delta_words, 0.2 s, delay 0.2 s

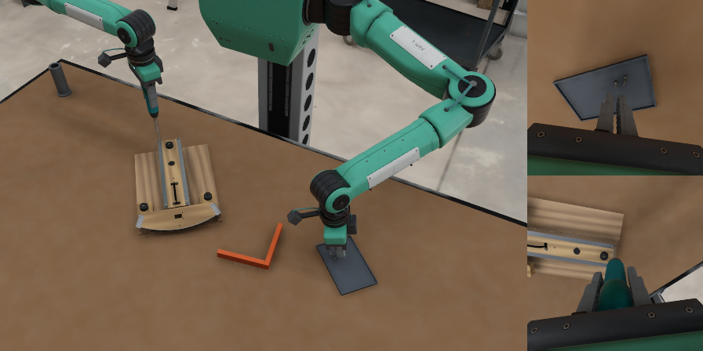R -306 826 1062, 0 100 0, -53 0 85, 34. L 182 991 688, 20 98 -4, 15 1 99, 5. Base. Camera 1034, 0 73 69, 100 0 0

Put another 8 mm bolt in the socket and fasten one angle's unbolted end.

R right 1 down 4 away 1 tipaway 0 close 33 L right 0 open 2 B500500500
